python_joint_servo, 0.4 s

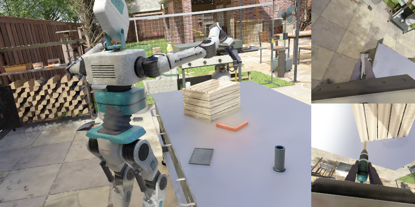R joints 104 49 -86 63 -116 85 -130, 662 -498 1105, 46 -36 -81, 61 79 0, 34. L joints 69 68 -40 117 -109 103 109, 488 373 1067, 49 10 -87, 83 -35 43, 12. Torso joints 346. Base. Camera -1069 -991 1380, 79 54 -29, 53 -84 -11
right.servo_j([1.812, 0.850, -1.495, 1.104, -2.029, 1.475, -2.271])
right.gripper.move(0.034)
left.servo_j([1.196, 1.184, -0.694, 2.042, -1.899, 1.792, 1.896])
left.gripper.move(0.012)
torso.move(0.346)
base.move(0.000, 0.000, 0.000)

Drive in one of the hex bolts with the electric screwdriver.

right.servo_j([1.800, 0.846, -1.496, 1.087, -2.021, 1.466, -2.277])
right.gripper.move(0.000)
left.servo_j([1.200, 1.178, -0.696, 2.038, -1.901, 1.796, 1.896])
